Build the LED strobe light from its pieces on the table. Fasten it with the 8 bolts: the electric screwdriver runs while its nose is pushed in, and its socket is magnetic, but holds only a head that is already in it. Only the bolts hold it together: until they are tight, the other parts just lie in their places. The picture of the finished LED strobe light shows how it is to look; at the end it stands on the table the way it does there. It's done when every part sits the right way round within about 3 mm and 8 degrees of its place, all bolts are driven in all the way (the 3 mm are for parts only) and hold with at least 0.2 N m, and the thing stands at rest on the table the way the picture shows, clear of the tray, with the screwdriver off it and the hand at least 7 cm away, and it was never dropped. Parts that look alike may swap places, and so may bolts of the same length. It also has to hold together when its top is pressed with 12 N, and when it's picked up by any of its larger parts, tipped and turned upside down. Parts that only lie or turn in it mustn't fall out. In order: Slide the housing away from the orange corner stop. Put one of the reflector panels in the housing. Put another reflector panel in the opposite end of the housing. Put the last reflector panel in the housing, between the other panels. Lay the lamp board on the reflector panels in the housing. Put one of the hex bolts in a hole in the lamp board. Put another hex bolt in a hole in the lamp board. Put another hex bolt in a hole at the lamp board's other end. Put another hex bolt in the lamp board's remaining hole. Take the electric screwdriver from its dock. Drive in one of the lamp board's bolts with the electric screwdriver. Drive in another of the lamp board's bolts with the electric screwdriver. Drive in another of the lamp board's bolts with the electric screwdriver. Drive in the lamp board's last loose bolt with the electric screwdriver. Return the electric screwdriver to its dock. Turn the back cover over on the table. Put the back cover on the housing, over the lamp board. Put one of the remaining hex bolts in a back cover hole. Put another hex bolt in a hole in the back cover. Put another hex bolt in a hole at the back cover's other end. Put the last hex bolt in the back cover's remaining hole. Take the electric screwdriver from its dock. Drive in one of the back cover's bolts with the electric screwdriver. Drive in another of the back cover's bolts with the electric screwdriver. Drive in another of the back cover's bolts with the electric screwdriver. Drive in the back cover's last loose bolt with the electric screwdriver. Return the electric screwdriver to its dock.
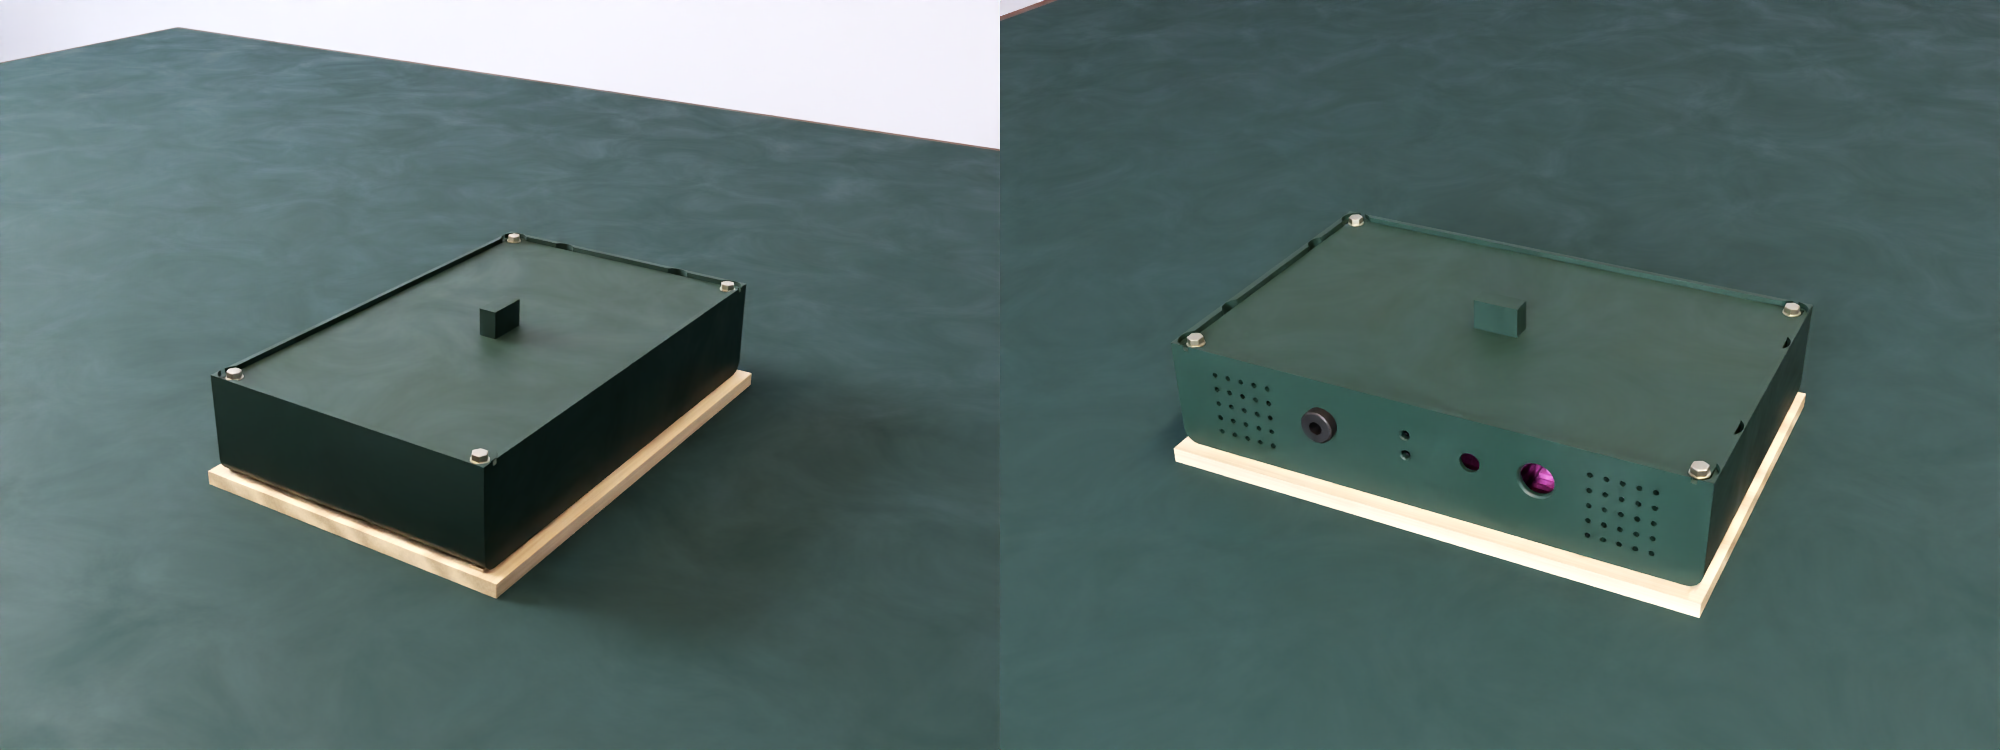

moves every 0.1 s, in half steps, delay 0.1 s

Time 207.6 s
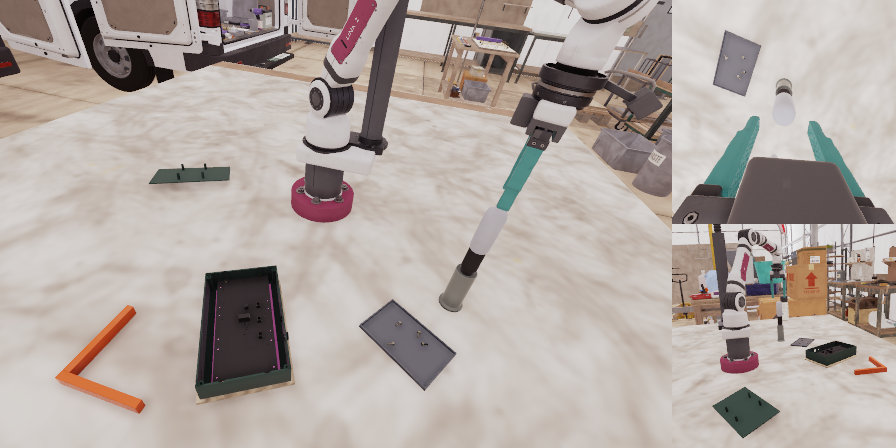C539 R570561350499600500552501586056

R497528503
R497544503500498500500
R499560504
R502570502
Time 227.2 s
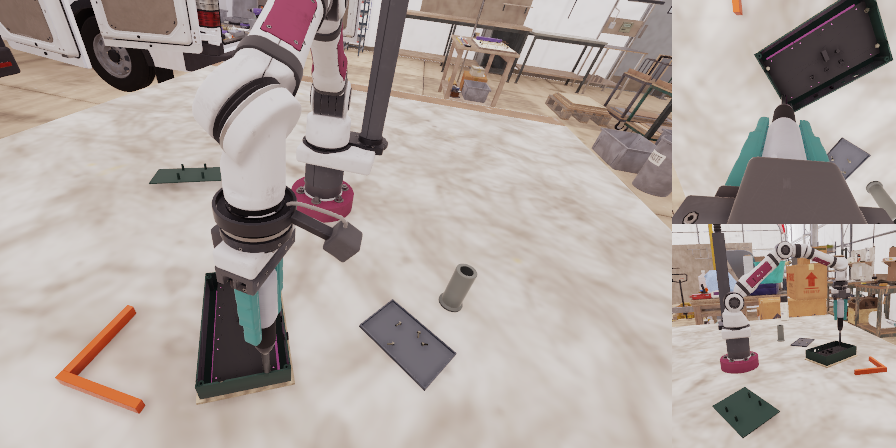C539 R486585304499600500535501594035

R500508500
R500508500
R500508500
R500508500
hold
R500510500
R498510500
hold
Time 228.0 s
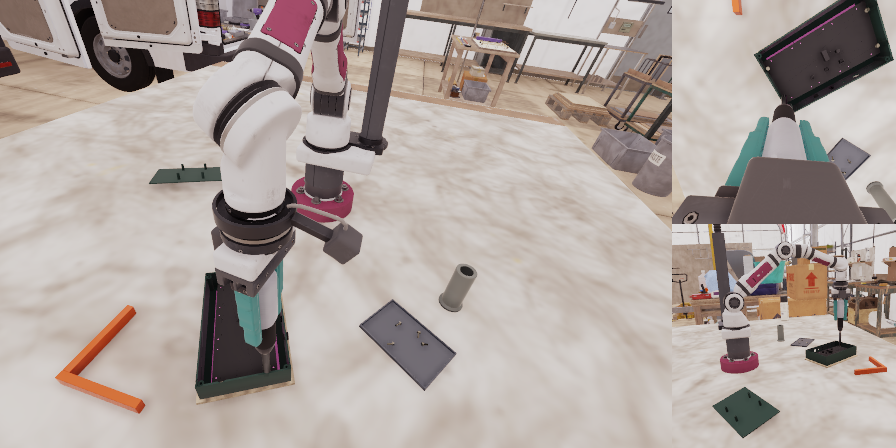C539 R486585304499600500535500594035

R500510502
R500512502
R500512500
hold
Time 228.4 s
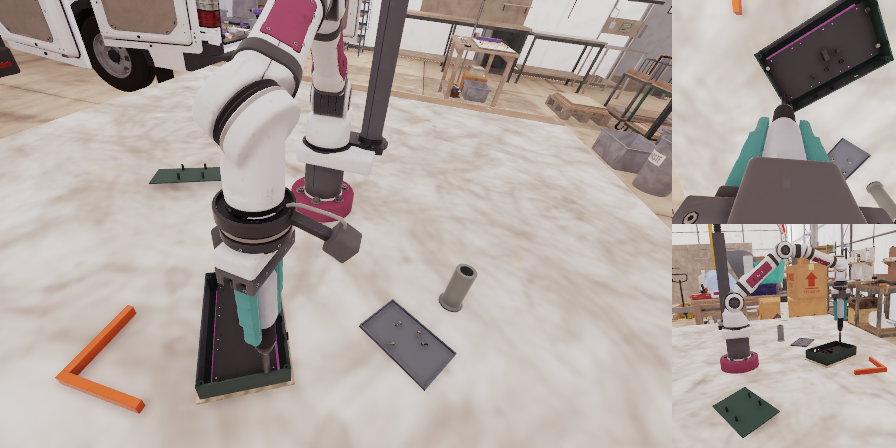C539 R486585304499600500535501594035

R500514500
R500514502
R500516502
hold
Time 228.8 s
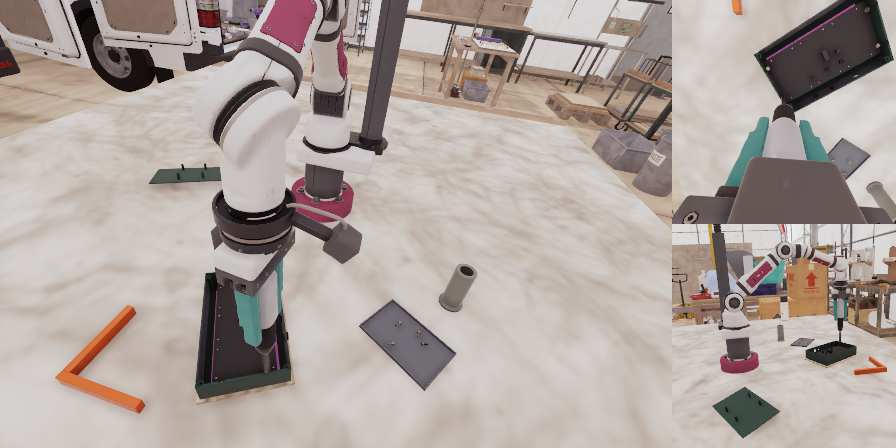C539 R486585304499600500535501594035

R500518502
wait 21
R500514502
R504504501
R504498501
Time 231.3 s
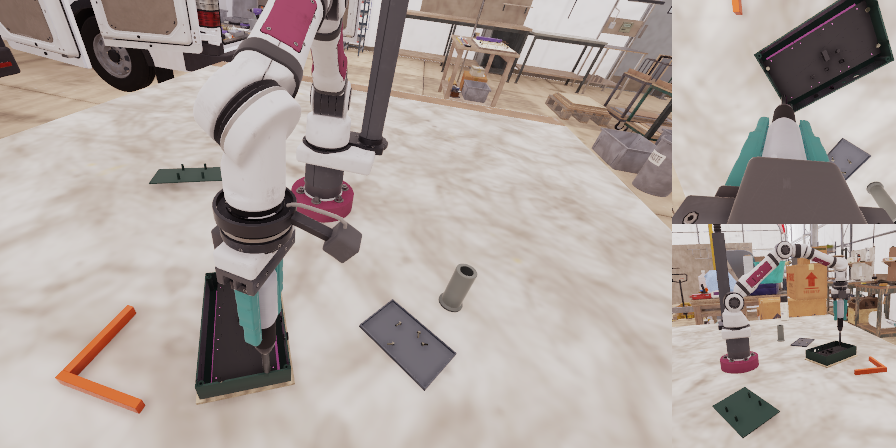C539 R486586304499600499535501594035

R502500502
R499504504
R497506503
hold
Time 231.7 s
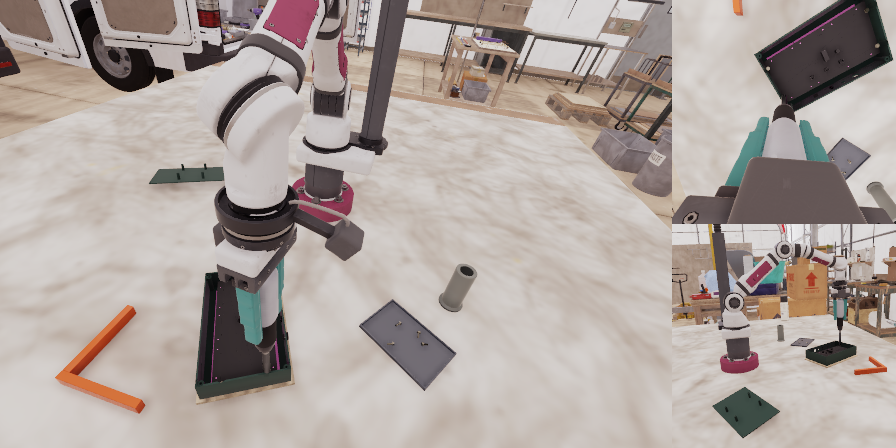C539 R486585305499600499535501594035

R496504501
R496504499
R497504497
R498504498
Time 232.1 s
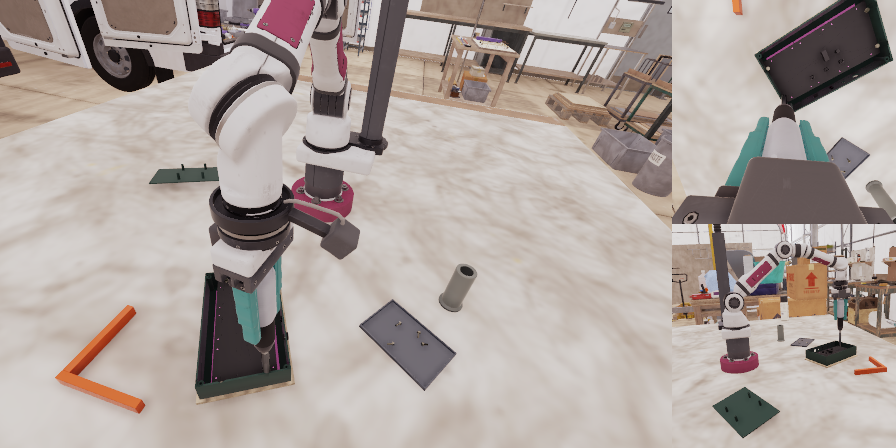C539 R485585304500600499535501594035

R501504496
R503504497
R505504497
R506504499
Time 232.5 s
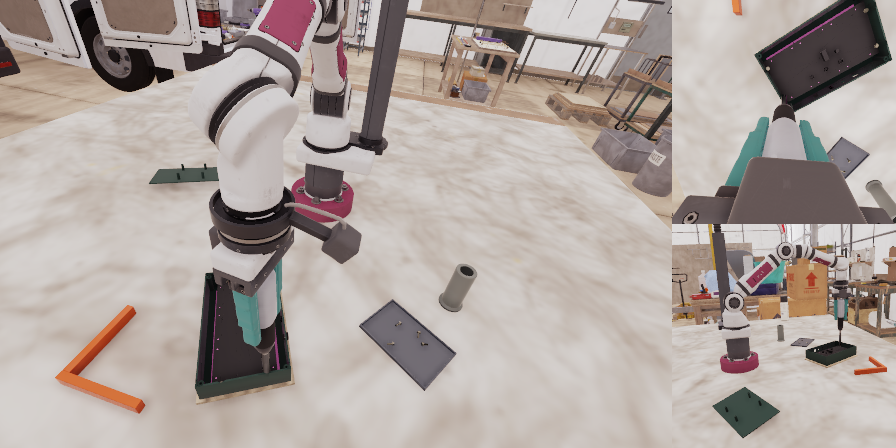C539 R485585304499600501535500594035

hold
R504504501
R503504503
R502506502
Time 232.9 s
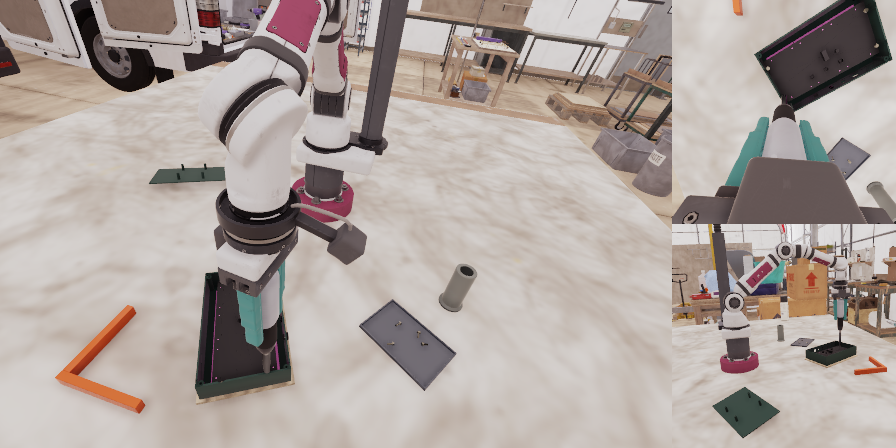C539 R486585304498600500535500594035

R498506502
hold
R498508500
hold
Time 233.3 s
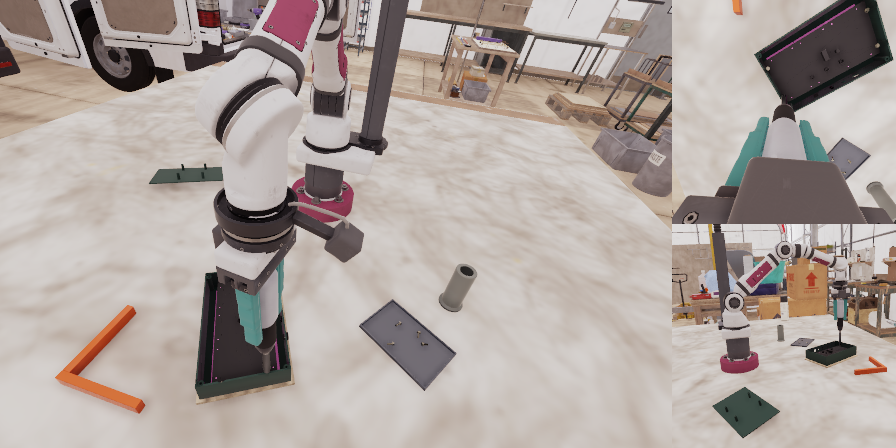C539 R486585304499600500535501594035

R500508500
hold
R502508500
hold
R500508500
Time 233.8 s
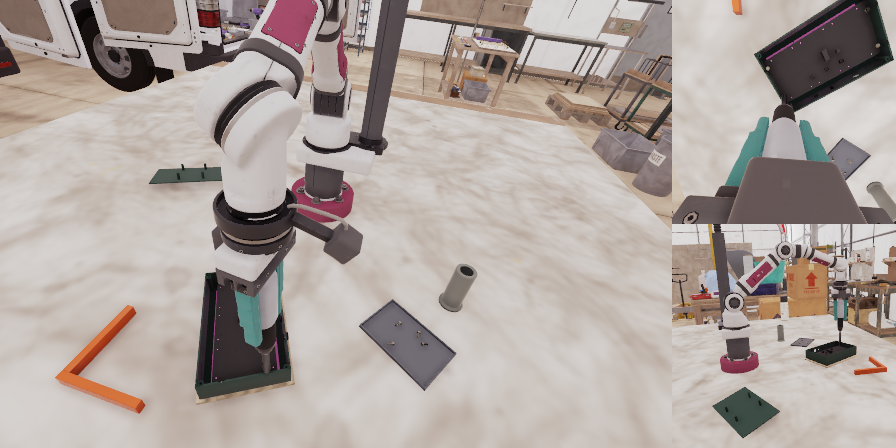C539 R486586304499600500535501594035

hold
hold
hold
R500510502
hold
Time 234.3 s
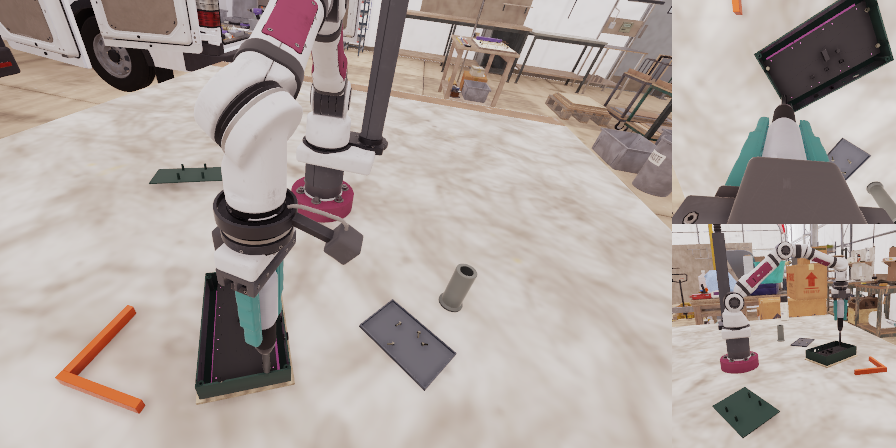C539 R486586304499600500535500594035

hold
hold
R500512502
hold
hold
R500514502
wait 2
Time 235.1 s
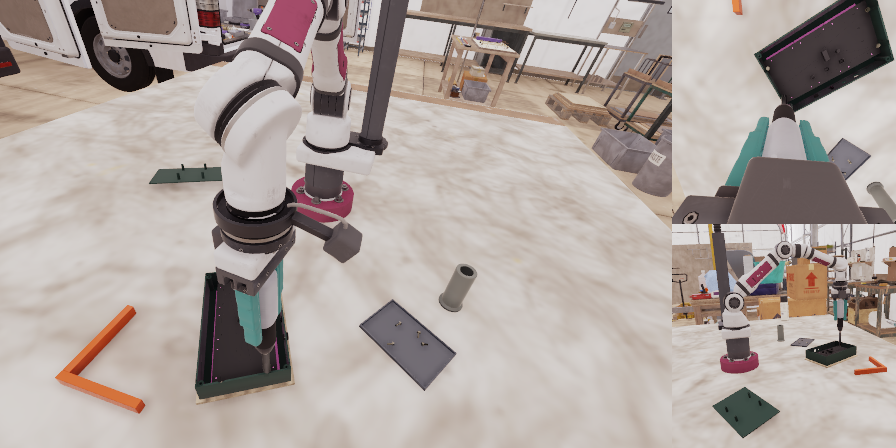C539 R486586304499600499535501594035

R500516502
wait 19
R500514500
R500506500
R500494498
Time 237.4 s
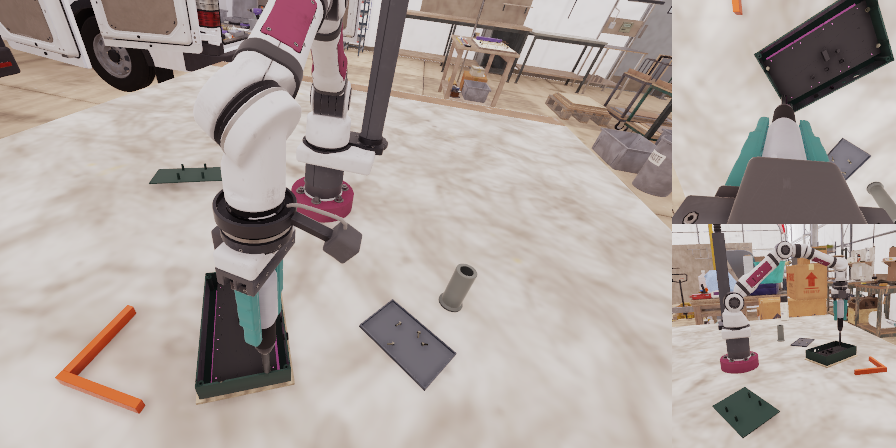C539 R486586304499600500535501594035

R500490500
hold
R495496503498500498500
R491498504499500496500
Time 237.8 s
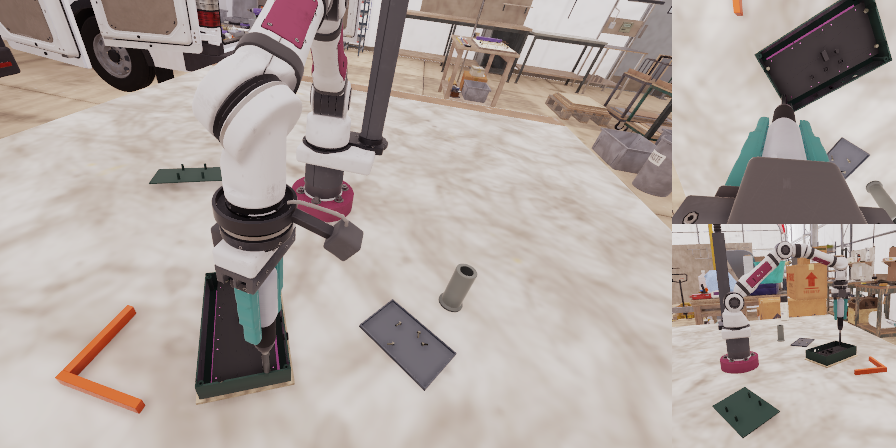C539 R485584304500600499535501594035

R485498505498500491500
R482498506497502487500
R477498509494502482500
R477498511492500480500
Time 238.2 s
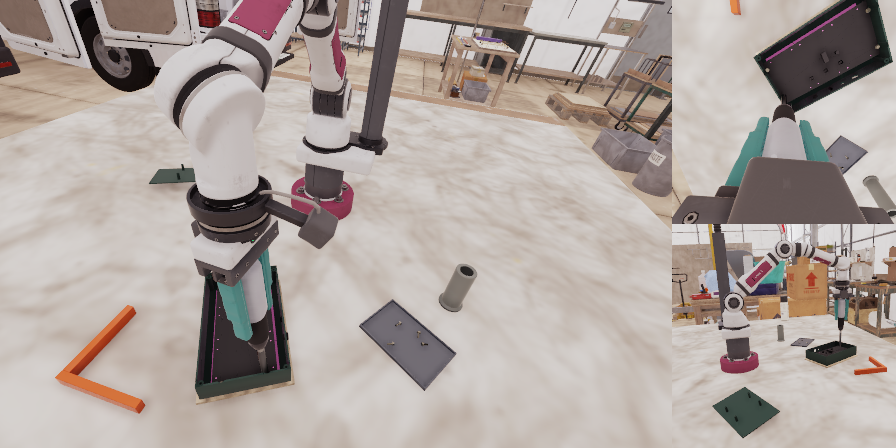C539 R482584306507600497535500593035

R473500510491500477500
R471504510491500475500
R471506510491500475500
R475506509493500478500
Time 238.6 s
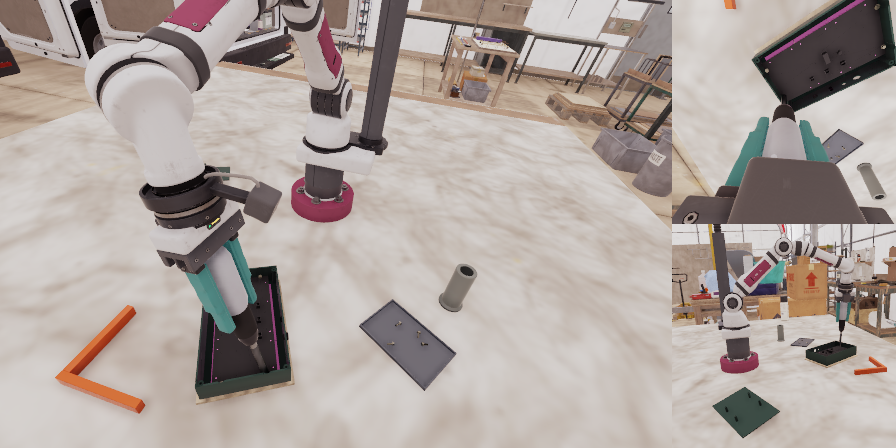C539 R476586308526596490535500594035

R480506508492500482500
R484506507493500484500
R489502504495500487500
R493498503496498491500
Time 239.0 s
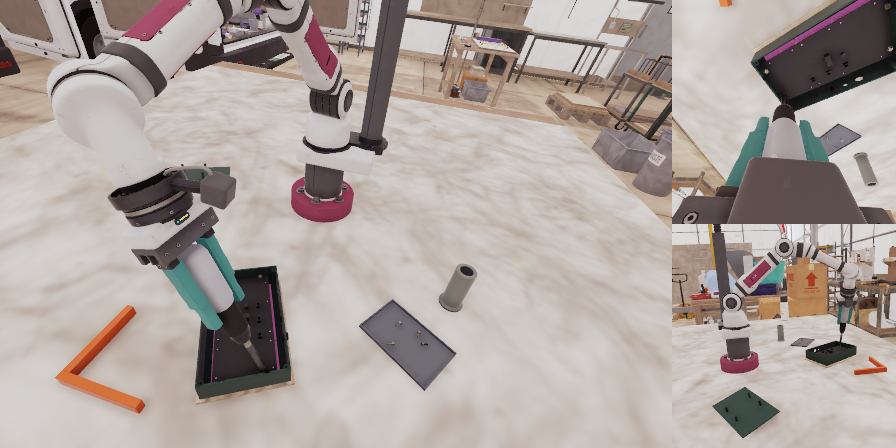C539 R473587309537592486535500594035

R494494501
R494488501
R496480501
R498470500500500502500
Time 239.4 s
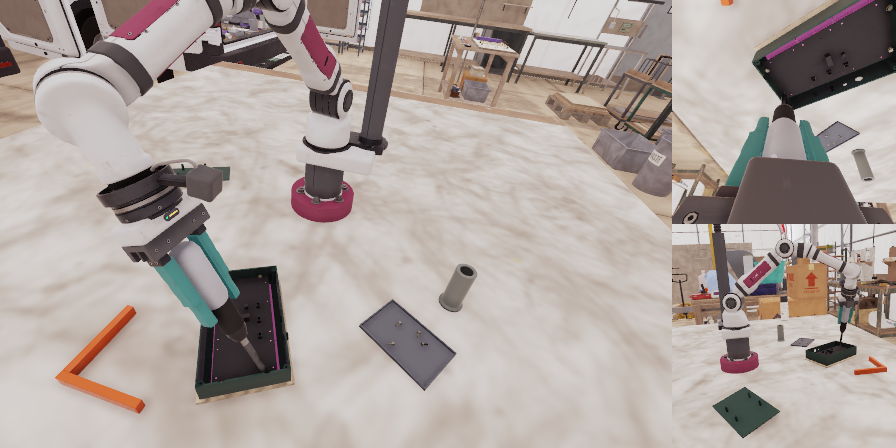C539 R471585309539591485535501594035

R500466498502500502500
R502464500503500503500
R504474501502500502500
hold
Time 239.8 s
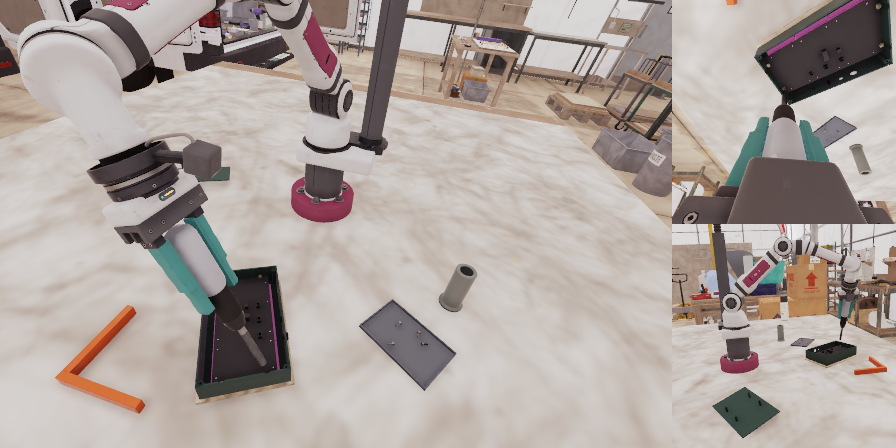C539 R472578309537592486535500594035

hold
R500498500
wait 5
R504492499503500505500
R511486496504500511500
